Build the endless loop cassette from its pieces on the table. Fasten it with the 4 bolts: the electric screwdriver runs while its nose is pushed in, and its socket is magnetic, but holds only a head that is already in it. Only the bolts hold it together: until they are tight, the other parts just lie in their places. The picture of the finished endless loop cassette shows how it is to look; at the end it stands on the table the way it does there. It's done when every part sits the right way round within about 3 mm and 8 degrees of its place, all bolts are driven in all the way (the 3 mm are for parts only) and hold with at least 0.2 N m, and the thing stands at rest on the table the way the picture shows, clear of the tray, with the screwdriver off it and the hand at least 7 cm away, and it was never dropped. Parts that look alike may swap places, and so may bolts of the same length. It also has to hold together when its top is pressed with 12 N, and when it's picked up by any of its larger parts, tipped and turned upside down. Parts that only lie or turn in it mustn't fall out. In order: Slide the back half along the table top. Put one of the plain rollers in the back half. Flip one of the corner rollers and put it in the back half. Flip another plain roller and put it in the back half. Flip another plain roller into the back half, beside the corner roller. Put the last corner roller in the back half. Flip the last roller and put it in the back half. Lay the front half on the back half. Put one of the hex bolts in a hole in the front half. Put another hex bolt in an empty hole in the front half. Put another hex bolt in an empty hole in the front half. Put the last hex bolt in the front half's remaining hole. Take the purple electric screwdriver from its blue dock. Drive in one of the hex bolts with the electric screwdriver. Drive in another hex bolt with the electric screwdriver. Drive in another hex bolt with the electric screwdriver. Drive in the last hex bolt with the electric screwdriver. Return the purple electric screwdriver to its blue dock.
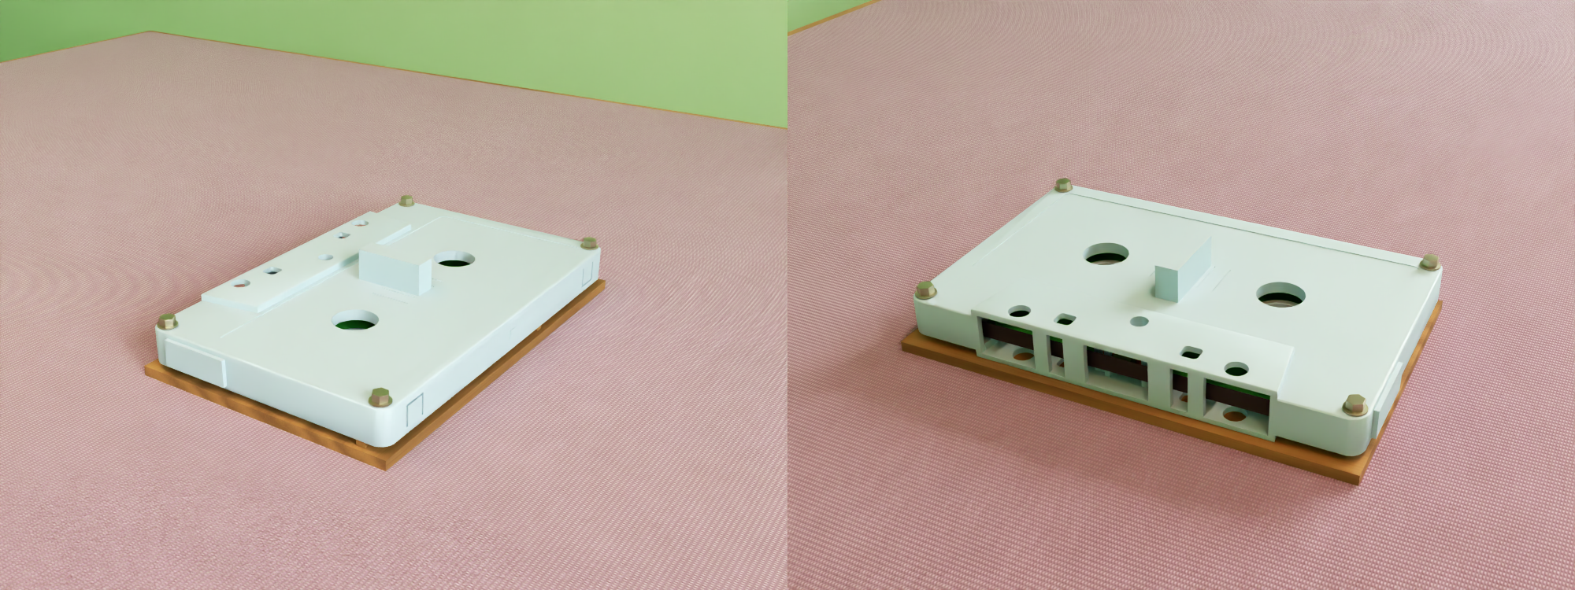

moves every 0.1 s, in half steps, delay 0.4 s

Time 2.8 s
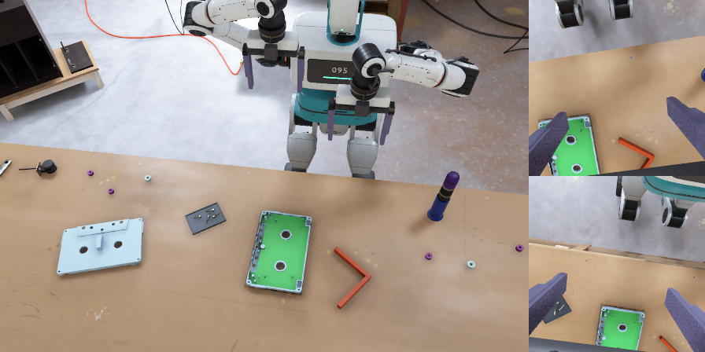C553 R497714490500600501599500483128e444681532 L551730454500600500599500483128e615696475

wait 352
R500498500 L500498500
R500492500 L500492500
R500478500e500478500 L500478500e500478500
R500464500e497460501 L500462500e501460498
R502452501e497446501 L500452500e504448498
R500446500e498442499 L500446500e501442498
R500438500e497434498 L500438500e502436497
R500436500e495430497 L500436500e502432494
R500436500e490426496 L500438500e504432490
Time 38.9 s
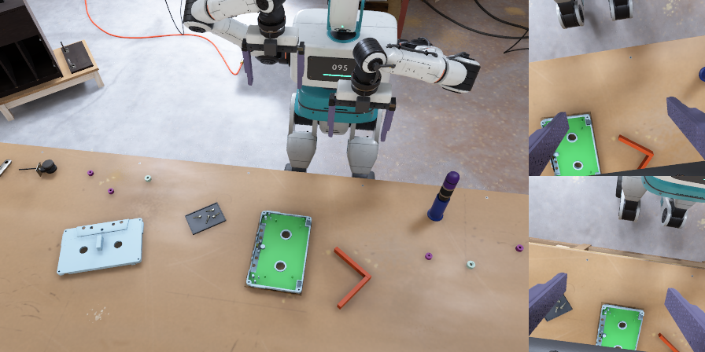C553 R497707490500600501599500483128e444674532 L551724454500600500599500483128e614689475

R500442500e487428491 L500442500e506434487
R500450500e483436486 L500450500e508440484
R500462500e479446484 L498462499e507452481
R500474500e477460483 L498476499e508466479
Re481474485 L498490499e506482483
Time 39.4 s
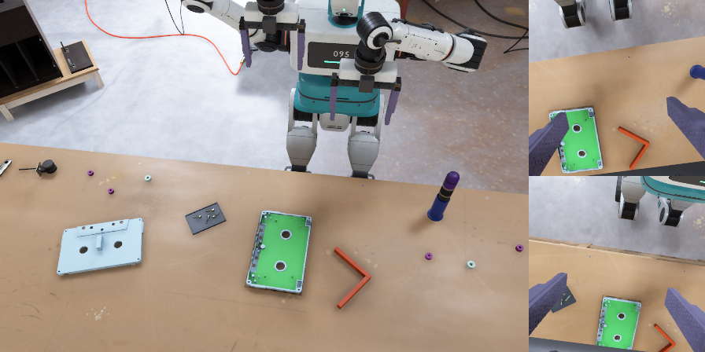C553 R497691490500600500599500483128e446658534 L551707454499600500599501483128e614673477

hold
L500500500
hold
hold
hold
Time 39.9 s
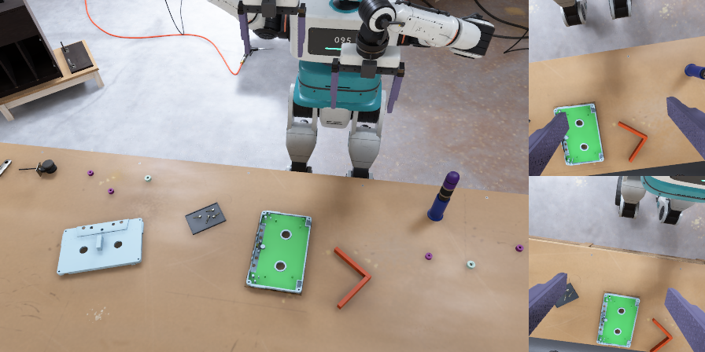C553 R497683490500600501599500483128e444651532 L551700454500600500599500483128e615666475

hold
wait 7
B500500497
R495500504500502500500 L493500500500502500500 B500500489
R486500510500506500500 L480500501500506500500 B500500475
R476500518500508500500e483498527 L465500503500508500500 B500500461
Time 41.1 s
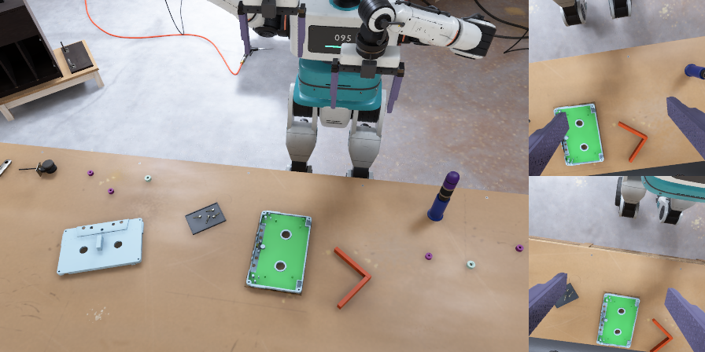C553 R497683490500600501599500483128e444651532 L551700454500600500599500483128e614666475

R470500524500510500500 L456500505500510500500 B500500450
R474498526500510500500e483498537 L458500506500510500500 B500500440
R479500525500510500500 L464500508500510500500 B500500433
R484500521500508500500e495500530 L470500509498508499500 B500500428
R489500517500506500500 L479500508497506501500 B500500426
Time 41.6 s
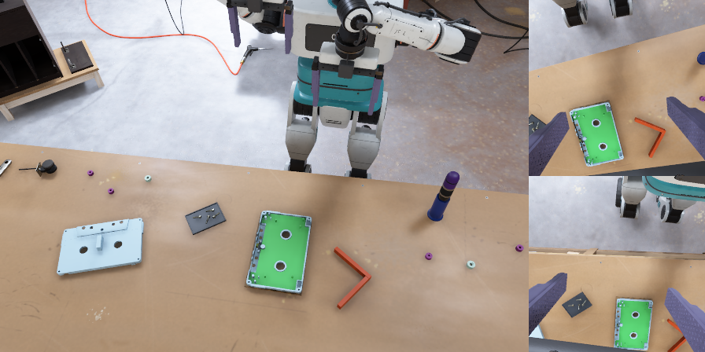C553 R485683501500600501594500467128e438651549 L532700456500600501594501467128e598665469

R495498511 L488500504499504502500 B500500427
B500500431
R503500495 L507500497500498500500 B500500437
R503500488500496500500 L514500493500496500500 B500500446
R506498480500494500500 L520500487500494500500 B500500457
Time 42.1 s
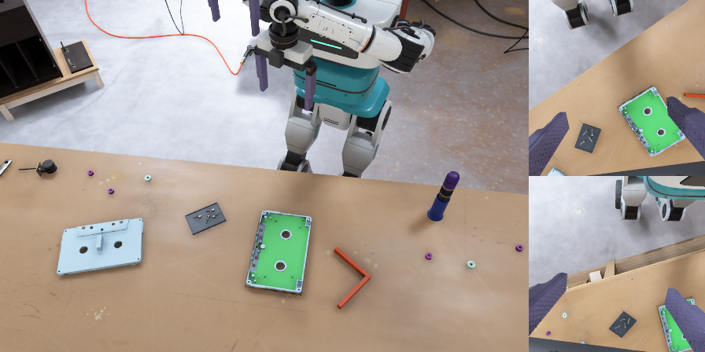C553 R468683527500600500578500438128e438651587 L497700469500600500578500438128e565665464

R510500473502492501500e499498468 L527500480500492500500 B500500469
R512500467502490501500 L531500474502490501500 B500500482
R511500464500488500500 L534500472502488501500 B503500495
R510500466500490500500e497498465 L533500474500490500500 B514500501
R507500474500492500500 L525500480500492500500 B530500501
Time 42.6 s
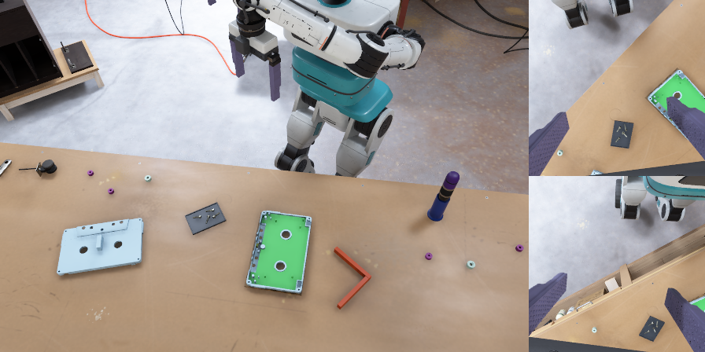C553 R463683540500600500568500427128e444651605 L484700479500600500568500427128e549666461

R499504483 L509504487 B544500500
R494504491 B552500500
R498500496 B555500500
L502498501 B552500500
B542500500
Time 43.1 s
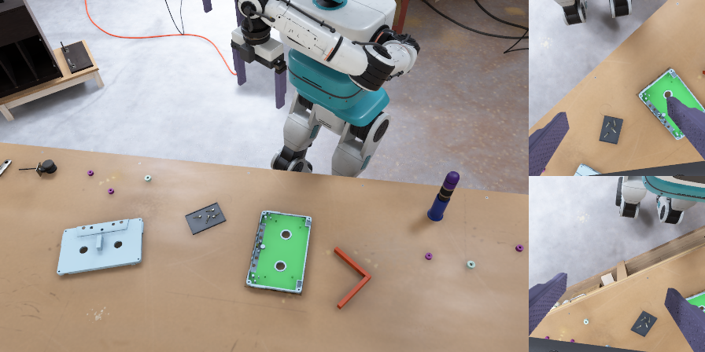C553 R458683525500600500573500432128e437650590 L483700466499600500573501432128e548667447

B528500500
B512500500
R505498503 L505496503500498500500 B501500506
R506498494500496500500 L512498496500496500500 B498500518
R510500478500492500500 L524500485500492500500 B499500532
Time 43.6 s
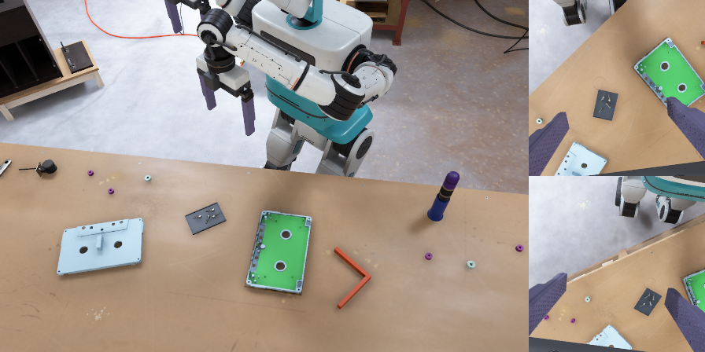C553 R440684506500600501573500432128e420650571 L466700447500600501573501432128e531667429

R513502465500490500500 L534502477500490500500 B500500545
R517500466500490500500 L538500477500490500500e540498485 B501500556
R518498471500490500500 L539498484500490500500 B501500564
R516500475499490502500 L532500487500490500500 B500500570
R512502481500492500500 L524500492500494500500 B500500573
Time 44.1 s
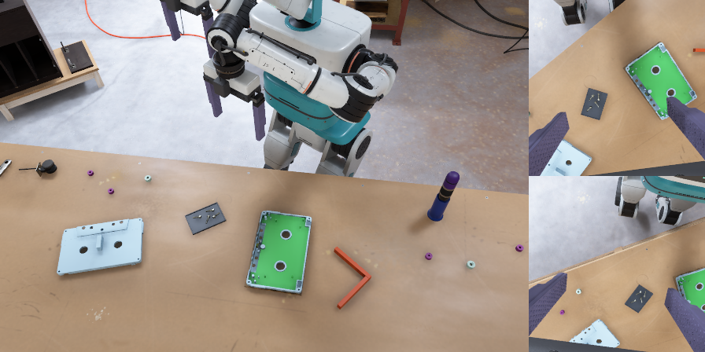C553 R445683495500600501582500442128e418650557 L479700439500600500582500443128e544667427

R511500490500496500500 L518500497500496500500 B500500574
R505500496 B500500572
R500500500 L500500500 B500500567
R494500506 L490498501500502500500 B500500559
R486500510498504499500 L480500501501504498500 B500500550
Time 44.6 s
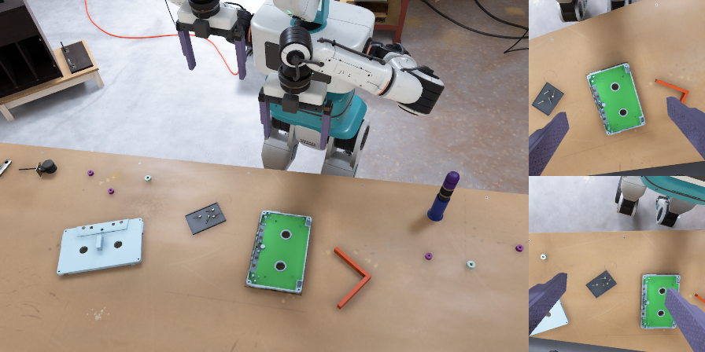C553 R465683470500600501596500473128e421649522 L515700428499600500596501473128e581667435

R479500515498508499500 L471500501501508498500 B500500539
R475500517500510500500 L465500499498510499500 B500500526
R471500519500510500500 L458500499498510499500 B500500511
R468500520500510500500 L456500498500510500500
R471500519500510500500 L461500499500510500500
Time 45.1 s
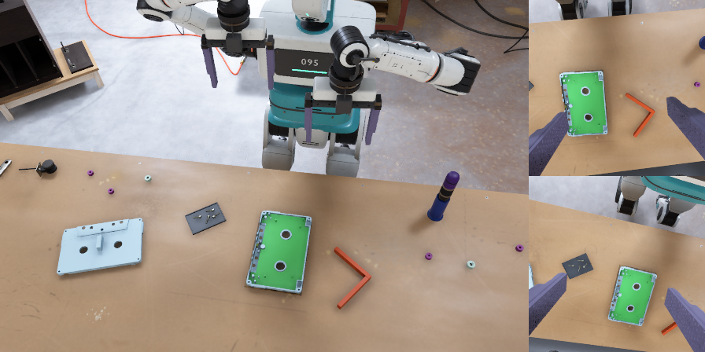C553 R478683459500600500600500491128e424649502 L535700428500600501600500491128e598667448

R482500513 L477500499
L490500501
L498500499499502502500
R500500500500502500500 L500500500
L500500500500500500500
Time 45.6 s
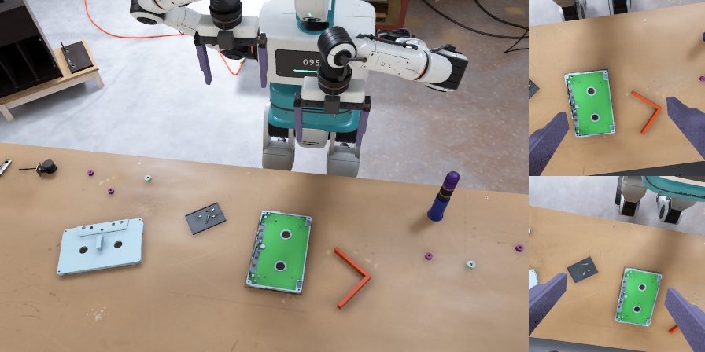C553 R473683463500600500599500485128e419651504 L527700428500600500599500485128e590666448

hold
hold
hold
hold
hold
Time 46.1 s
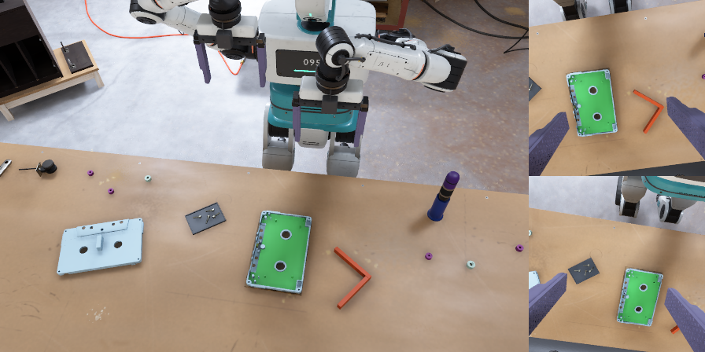C553 R473683463500600500599500484128e419651505 L527700428500600500599500484128e590666448

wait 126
L496512502500506500500e504500500
L491528504500514500500e506498502
L488546504500524500500e511496502
L485558505500530500500e512496503
L483564508500534500500e507502500
L483568508500536500500
L481570507500536500500e500528486
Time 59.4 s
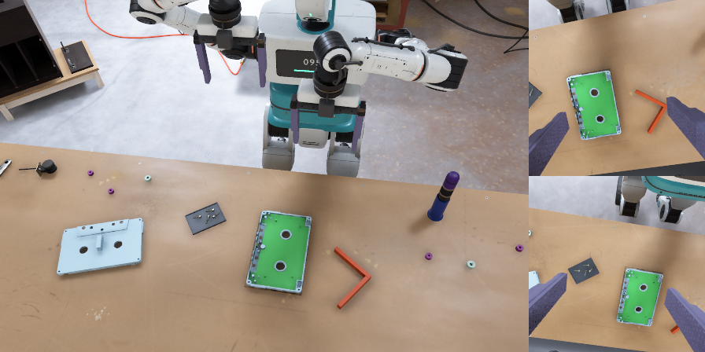C553 R473683463500600500599500484128e419651504 L525706428500600500597500474128e592666448

L480570506500536500500
L480568509502538501500
L477568509502538501500
L477568509500536500500
L479570510499536502500e489530488
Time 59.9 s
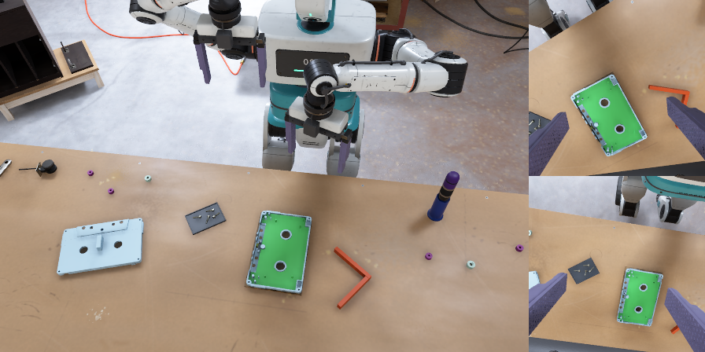C553 R473683463500600500599500484128e419651504 L520724430500600500583500444128e592671446

L481568507499536502500
L482568505500536500500
L481568504500536500500
L481568504500536500500e486548489
L482566505500536500500
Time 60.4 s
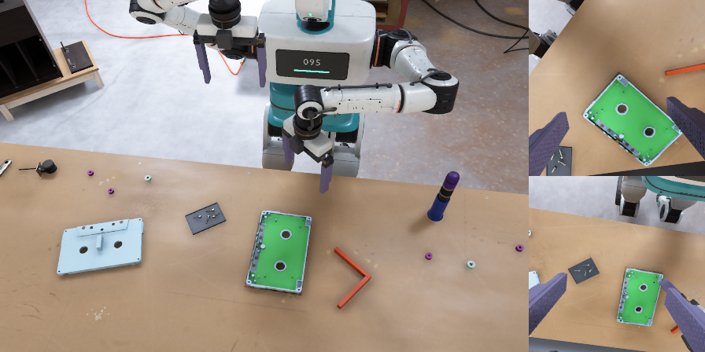C553 R473683463500600500599500484128e419651504 L514743433500600500558500418128e588680442

L480568506499536502500
L481568507499536502500
L482568510500536500486
L482568510500536500500
L483568508500536500460
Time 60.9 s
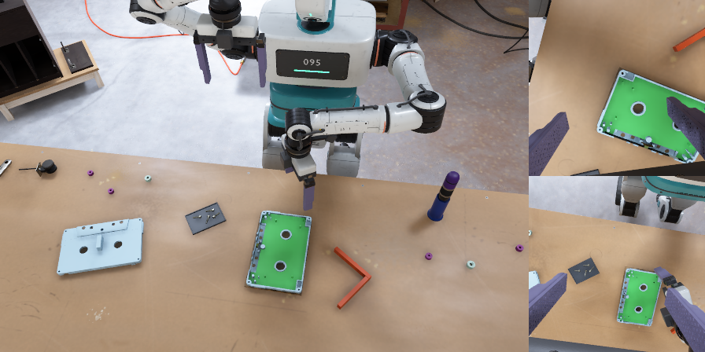C553 R473683463500600500599500484128e419651504 L509762434500600501527500404128e584692439

L488568507499534502460e486530500
L492564505499530502460
L495552504500522500460
L499538502500512500473
L502524501
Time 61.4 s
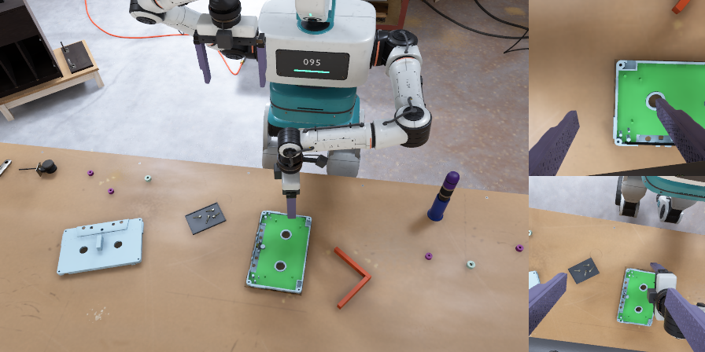C553 R473683463500600500599500484128e419651504 L504781436501600501493501400082e578703439

hold
hold
hold
hold
hold
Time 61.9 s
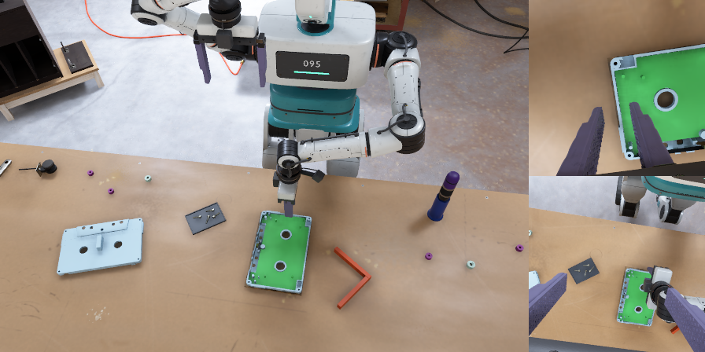C553 R473683463500600500599500484128e420652504 L504790437500600501482501402034e577708439

Re502492508
hold
hold
hold
hold
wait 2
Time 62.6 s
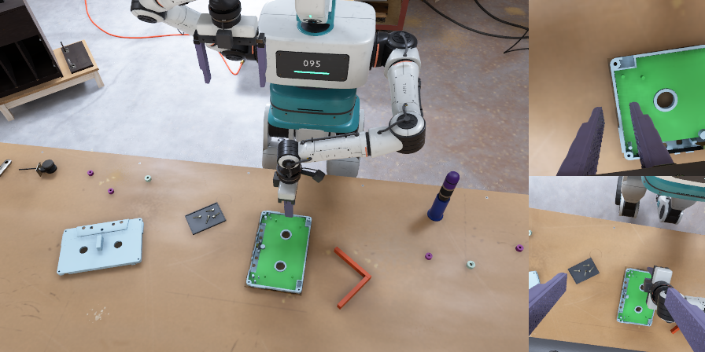C553 R473683463500600500599500484128e420651506 L504790437500600501482501402034e577707439

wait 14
L500504500500500500486
L501520498
L501534498
L501534498
L501526498
L502514501
hold
L500500500
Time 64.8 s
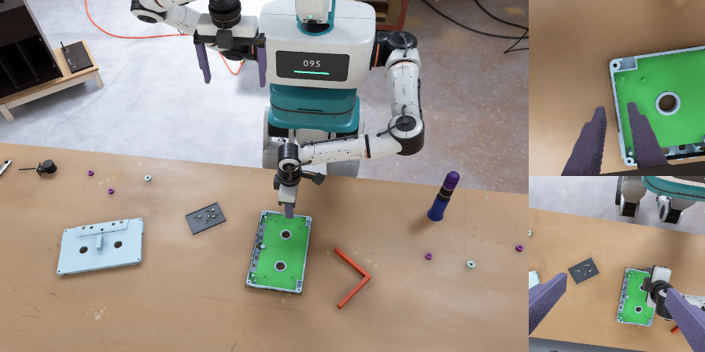C553 R473683463500600500599500484128e420651506 L504795437501600501482501402020e577711439

L501500498500500500480
hold
L500500500
hold
hold
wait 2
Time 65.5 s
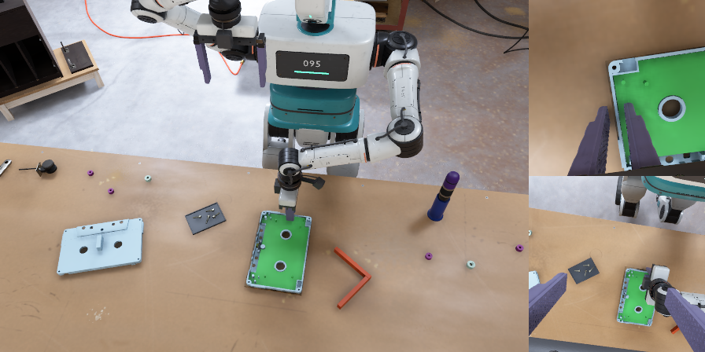C553 R473683463500600500599500484128e420651506 L504797437500600501482501402020e577712439

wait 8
L501500503
L508500517
L518500535
L526498552
L528496563
L527496569e517492499
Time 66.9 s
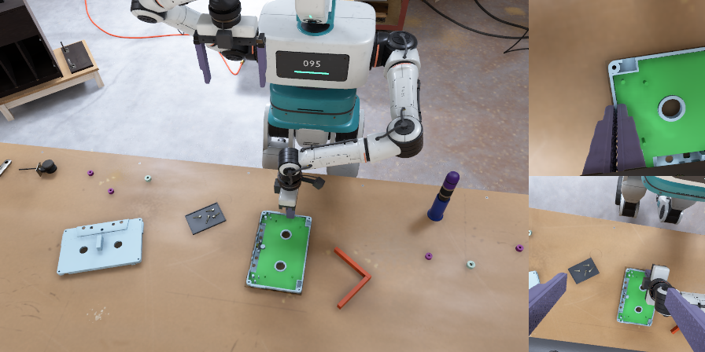C553 R473683463500600500599500484128e420651506 L504797437500600500482500402003e578712439

L527498569
L527500565
L526500559
L519500545
L514500530
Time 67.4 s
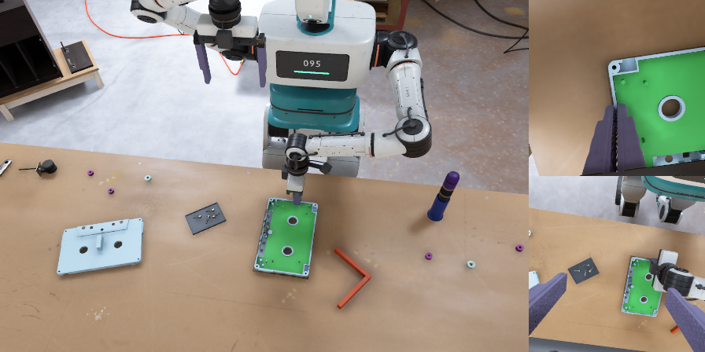C553 R473683463500600500599500484128e419650506 L511797452500600500482500402003e583710439

L508500517
hold
hold
hold
hold
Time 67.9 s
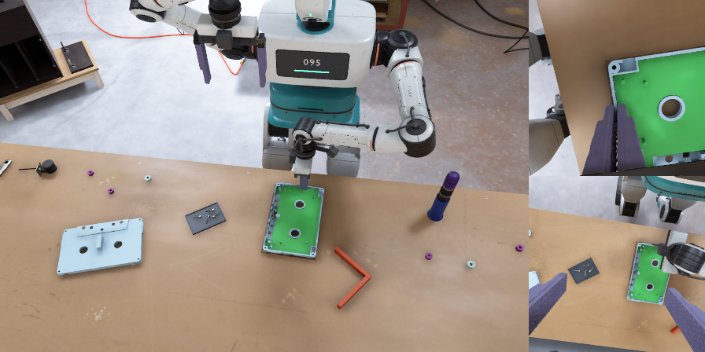C553 R473683463500600500599500484128e419650506 L516797464500600500482500402003e585711439

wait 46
L500498500500500500514
L500498500500500500511
hold
hold
hold
hold
L502492501
